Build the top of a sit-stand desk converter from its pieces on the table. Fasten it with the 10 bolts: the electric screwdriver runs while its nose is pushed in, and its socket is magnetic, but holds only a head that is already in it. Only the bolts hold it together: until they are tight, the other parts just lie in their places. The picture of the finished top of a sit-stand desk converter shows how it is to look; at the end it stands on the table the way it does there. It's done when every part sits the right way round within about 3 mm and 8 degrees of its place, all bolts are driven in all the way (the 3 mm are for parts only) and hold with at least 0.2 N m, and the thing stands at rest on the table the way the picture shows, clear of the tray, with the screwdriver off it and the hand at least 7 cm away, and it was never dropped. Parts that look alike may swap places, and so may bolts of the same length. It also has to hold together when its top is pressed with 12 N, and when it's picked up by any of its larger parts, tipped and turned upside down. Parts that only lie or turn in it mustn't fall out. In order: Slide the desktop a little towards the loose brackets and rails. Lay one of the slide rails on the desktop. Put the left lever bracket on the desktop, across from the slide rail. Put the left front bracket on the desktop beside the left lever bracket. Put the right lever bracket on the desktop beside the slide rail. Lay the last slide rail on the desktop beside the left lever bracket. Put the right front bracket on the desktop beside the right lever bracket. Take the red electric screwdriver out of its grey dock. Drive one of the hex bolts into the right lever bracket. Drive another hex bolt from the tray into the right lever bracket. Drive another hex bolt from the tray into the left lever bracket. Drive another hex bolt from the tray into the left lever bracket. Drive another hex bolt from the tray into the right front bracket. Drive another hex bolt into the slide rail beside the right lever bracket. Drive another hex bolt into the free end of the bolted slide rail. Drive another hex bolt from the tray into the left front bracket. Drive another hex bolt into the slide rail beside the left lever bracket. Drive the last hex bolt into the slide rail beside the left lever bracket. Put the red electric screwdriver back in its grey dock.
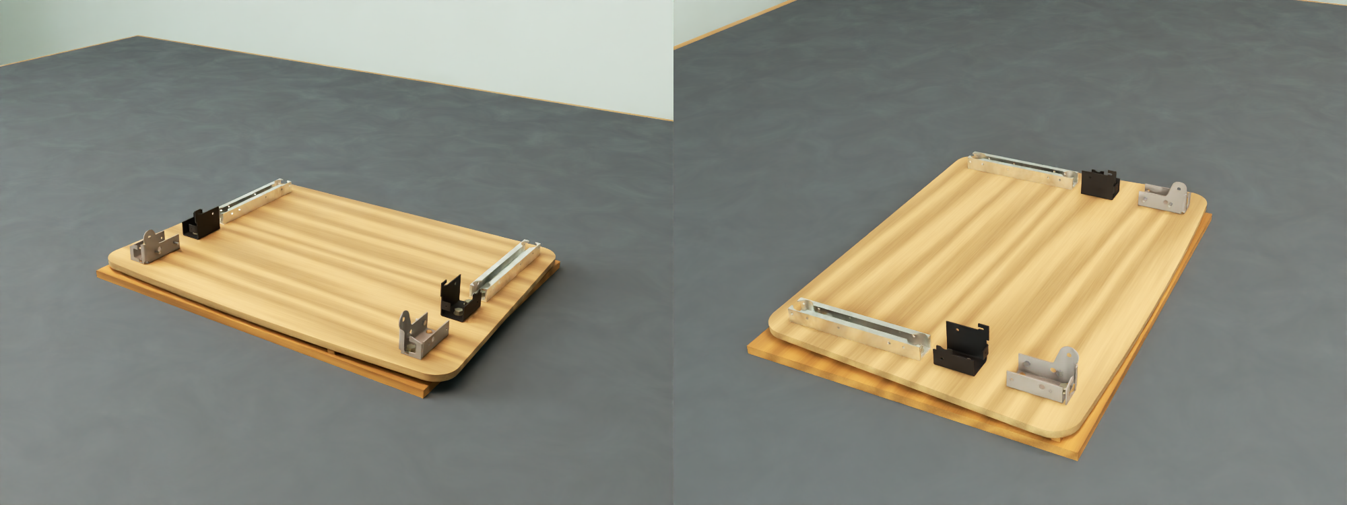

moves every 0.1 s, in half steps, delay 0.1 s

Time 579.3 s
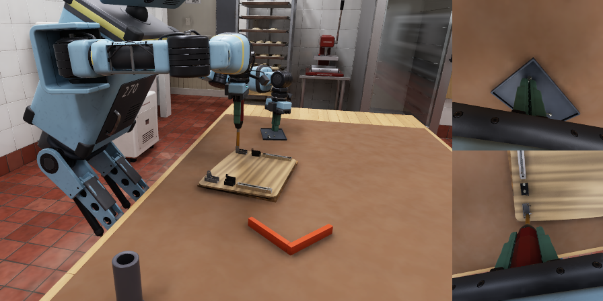C520 R512575524500600500477500403031e480518454 L555606600493600495558500418001e495555646

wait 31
R500500500 L500496500
R500502500 L500490500
R500506500 L501474498
R500506500 L499462495500502500500
R500510500 L497456489497508501500
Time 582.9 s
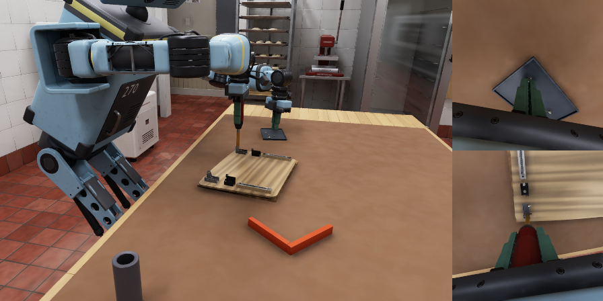C520 R512576524500600500477500403031e480518454 L555604600493600495558500418001e495555646

R500512500 L498462485495516501500
R500512500 L496474476495524501500
L493484465493530503500
R500510500 L492494460492534502500
L492498460492536502500
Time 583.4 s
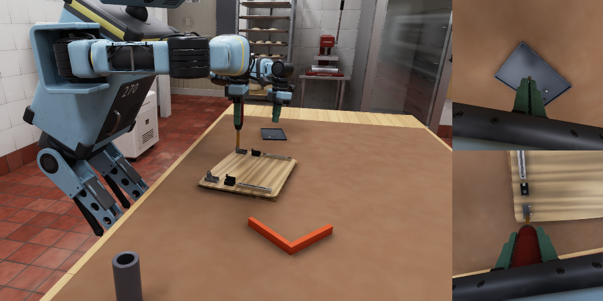C520 R512577524500600499477500403031e480518454 L554595595491599492543497410001e498552644

L491500462491536504500e510496483
R500510500 L491500462489536503500
L491500462490534501500
L491500462492534502500
R500510500 L492498463492536502500
